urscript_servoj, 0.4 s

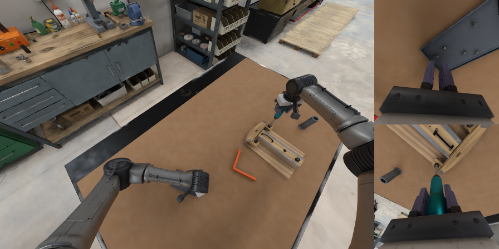R joints 79 49 -86 60 75 -85 12, 628 -501 228, 1 -20 -98, 0 98 -20, 34. L joints 46 11 -95 108 45 -92 35, 278 -50 43, 0 0 -100, 90 43 0, 14. Torso joints 391. Base. Head 0 60. Camera 227 0 764, 50 0 -87, 0 -100 0
servoj([1.3790, 0.8629, -1.4950, 1.0555, 1.3006, -1.4797, 0.2145]) # right
rq_move(163) # right
servoj([0.8061, 0.1908, -1.6631, 1.8932, 0.7883, -1.5991, 0.6058]) # left
rq_move(216) # left
set_torso([0.391])
set_base([0.000, 0.000, 0.0000])
set_head([0.0013, 1.0458])

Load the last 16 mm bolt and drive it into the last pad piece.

servoj([1.3991, 0.7965, -1.6013, 1.1356, 1.1523, -1.5278, 0.3905]) # right
rq_move(255) # right
servoj([0.8048, 0.1893, -1.6643, 1.8883, 0.7864, -1.5955, 0.6040]) # left
set_torso([0.392])
set_base([0.000, 0.000, -0.0004])
